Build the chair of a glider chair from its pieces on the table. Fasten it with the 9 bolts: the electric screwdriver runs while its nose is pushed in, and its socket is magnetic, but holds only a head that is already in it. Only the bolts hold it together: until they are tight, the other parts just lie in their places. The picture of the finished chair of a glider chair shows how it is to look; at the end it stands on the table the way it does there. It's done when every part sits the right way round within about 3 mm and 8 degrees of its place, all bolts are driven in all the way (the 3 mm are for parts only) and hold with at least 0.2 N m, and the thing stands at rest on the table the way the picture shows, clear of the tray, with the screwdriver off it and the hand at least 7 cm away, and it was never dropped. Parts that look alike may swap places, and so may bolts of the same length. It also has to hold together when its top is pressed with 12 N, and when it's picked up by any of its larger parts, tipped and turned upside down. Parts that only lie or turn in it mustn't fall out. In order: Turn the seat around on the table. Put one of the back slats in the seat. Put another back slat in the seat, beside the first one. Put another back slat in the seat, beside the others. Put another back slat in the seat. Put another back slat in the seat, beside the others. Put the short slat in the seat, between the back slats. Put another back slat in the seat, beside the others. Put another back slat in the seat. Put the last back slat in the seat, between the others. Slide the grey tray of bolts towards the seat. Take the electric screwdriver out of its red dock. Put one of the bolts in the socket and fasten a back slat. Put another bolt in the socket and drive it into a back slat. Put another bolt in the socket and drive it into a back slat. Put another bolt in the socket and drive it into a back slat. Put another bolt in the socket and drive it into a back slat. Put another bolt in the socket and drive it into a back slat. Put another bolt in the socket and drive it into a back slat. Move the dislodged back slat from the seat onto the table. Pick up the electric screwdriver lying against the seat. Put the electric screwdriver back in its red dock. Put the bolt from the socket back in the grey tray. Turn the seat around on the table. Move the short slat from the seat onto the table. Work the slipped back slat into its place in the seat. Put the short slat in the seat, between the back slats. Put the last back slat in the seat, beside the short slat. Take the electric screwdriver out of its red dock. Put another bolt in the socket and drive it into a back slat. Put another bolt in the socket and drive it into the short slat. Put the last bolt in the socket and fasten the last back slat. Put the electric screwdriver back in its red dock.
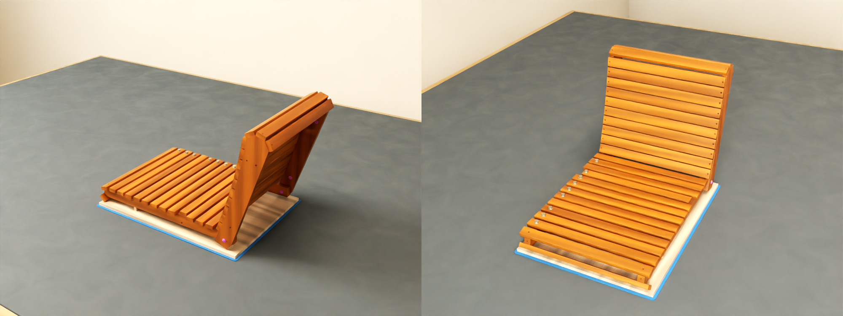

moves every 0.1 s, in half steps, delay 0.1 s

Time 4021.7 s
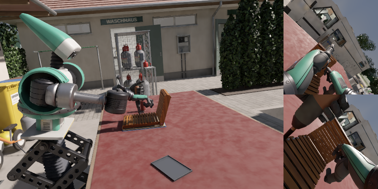C513 R504595540538591486587469538030t516516607i516578608m506543574r490540566l479539560e470553452 L494566561538499408408500462000t566406579i522450582m505453581r488455579l470447579e371586599

hold
hold
hold
hold
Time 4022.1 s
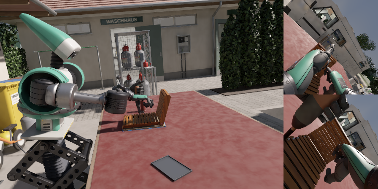C513 R504595540538591486587469538030t516516607i516578608m506543574r490540566l479539560e470553452 L494566561538499408408500462000t566406579i522450582m505453581r488455579l470447579e371586599

hold
hold
hold
hold
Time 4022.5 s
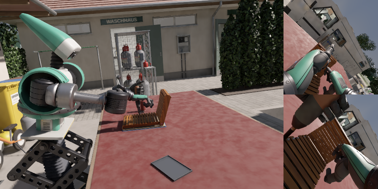C513 R504595540538591486587469538030t516516607i516578608m506543574r490540566l479539560e470553452 L494566561538499408408500462000t566406579i522450582m505453581r488455579l470447579e371586599

hold
hold
hold
hold
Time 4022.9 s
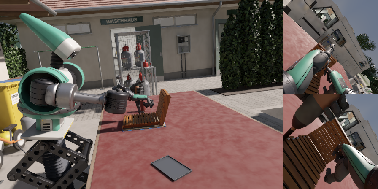C513 R504595540538591486587469538030t516516607i516578608m506543574r490540566l479539560e470553452 L494566561538499408408500462000t566406579i522450582m505453581r488455579l470447579e371586599

hold
hold
hold
hold
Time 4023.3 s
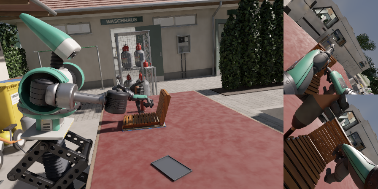C513 R504595540538591486587469538030t516516607i516578608m506543574r490540566l479539560e470553452 L494566561538499408408500462000t566406579i522450582m505453581r488455579l470447579e371586599

hold
hold
hold
hold
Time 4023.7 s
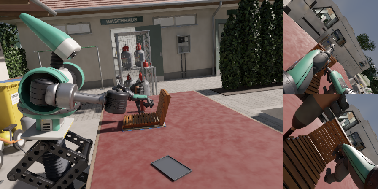C513 R504595540538591486587469538030t516516607i516578608m506543574r490540566l479539560e470553452 L494566561538499408408500462000t566406579i522450582m505453581r488455579l470447579e371586599

hold
hold
hold
hold
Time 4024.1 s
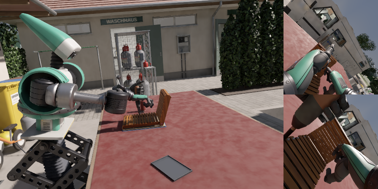C513 R504595540538591486587469538030t516516607i516578608m506543574r490540566l479539560e470553452 L494566561538499408408500462000t566406579i522450582m505453581r488455579l470447579e371586599

hold
hold
hold
hold
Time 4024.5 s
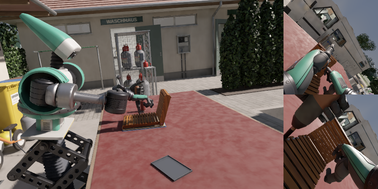C513 R504595540538591486587469538030t516516607i516578608m506543574r490540566l479539560e470553452 L494566561538499408408500462000t566406579i522450582m505453581r488455579l470447579e371586599

hold
hold
hold
hold
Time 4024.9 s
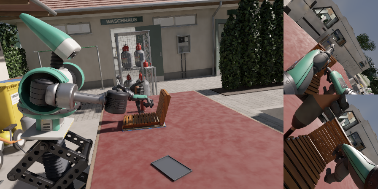C513 R504595540538591486587469538030t516516607i516578608m506543574r490540566l479539560e470553452 L494566561538499408408500462000t566406579i522450582m505453581r488455579l470447579e371586599

hold
hold
hold
hold
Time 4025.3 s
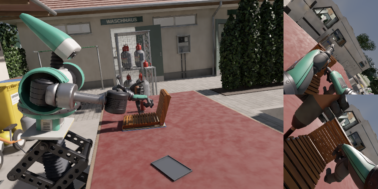C513 R504595540538591486587469538030t516516607i516578608m506543574r490540566l479539560e470553452 L494566561538499408408500462000t566406579i522450582m505453581r488455579l470447579e371586599

hold
hold
hold
hold
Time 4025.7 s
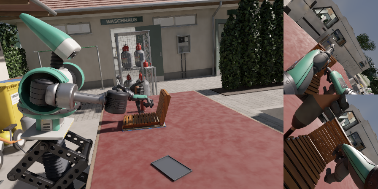C513 R504595540538591486587469538030t516516607i516578608m506543574r490540566l479539560e470553452 L494566561538499408408500462000t566406579i522450582m505453581r488455579l470447579e371586599

hold
hold
hold
hold
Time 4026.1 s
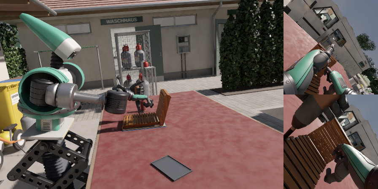C513 R504595540538591486587469538030t516516607i516578608m506543574r490540566l479539560e470553452 L494566561538499408408500462000t566406579i522450582m505453581r488455579l470447579e371586599

hold
hold
hold
hold
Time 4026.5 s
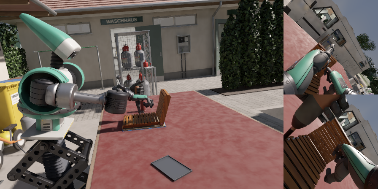C513 R504595540538591486587469538030t516516607i516578608m506543574r490540566l479539560e470553452 L494566561538499408408500462000t566406579i522450582m505453581r488455579l470447579e371586599

hold
hold
hold
hold
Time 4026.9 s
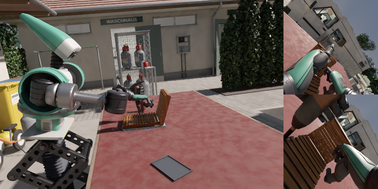C513 R504595540538591486587469538030t516516607i516578608m506543574r490540566l479539560e470553452 L494566561538499408408500462000t566406579i522450582m505453581r488455579l470447579e371586599

hold
hold
hold
hold
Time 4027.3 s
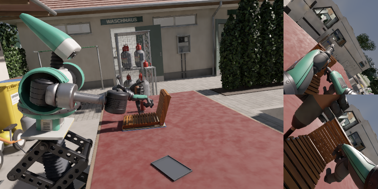C513 R504595540538591486587469538030t516516607i516578608m506543574r490540566l479539560e470553452 L494566561538499408408500462000t566406579i522450582m505453581r488455579l470447579e371586599

hold
hold
hold
hold
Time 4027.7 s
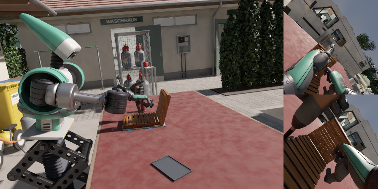C513 R504595540538591486587469538030t516516607i516578608m506543574r490540566l479539560e470553452 L494566561538499408408500462000t566406579i522450582m505453581r488455579l470447579e371586599

hold
hold
hold
hold
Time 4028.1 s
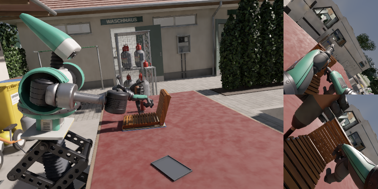C513 R504595540538591486587469538030t516516607i516578608m506543574r490540566l479539560e470553452 L494566561538499408408500462000t566406579i522450582m505453581r488455579l470447579e371586599

L500500500497500501500
hold
L500502500
L500506500498500499500
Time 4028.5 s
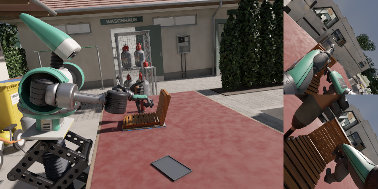C513 R504595540538591486587469538030t516516607i516578608m506543574r490540566l479539560e470553452 L494566561538498408408500462000t567406579i522450582m505453581r488455579l470447579e371586599

L500508500
L498508499
L500510500497500501500
L500510500
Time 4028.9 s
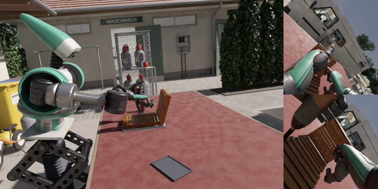C513 R504595540538591486587469538030t516516607i516578608m506543574r490540566l479539560e470553452 L494567561538498408408500462000t567406579i522450582m505453581r488455579l470447579e370587598

L500506500496500499500r500501496
hold
hold
Li500501497m500501496
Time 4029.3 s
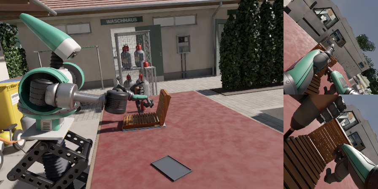C513 R504595540538591486587469538030t516516607i516578608m506543574r490540566l479539560e470553452 L494567562539498408408501461000t567406579i522450581m505453580r488456579l470447579e370588597

hold
hold
hold
Ll500501499
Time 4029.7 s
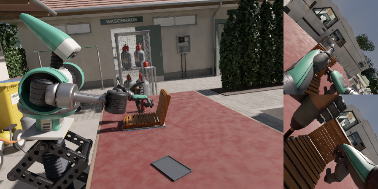C513 R504595540538591486587469538030t516516607i516578608m506543574r490540566l479539560e470553452 L494567561538498408408501462000t567406579i522450581m505454580r488456579l470447579e371588597

hold
hold
L498506499
hold
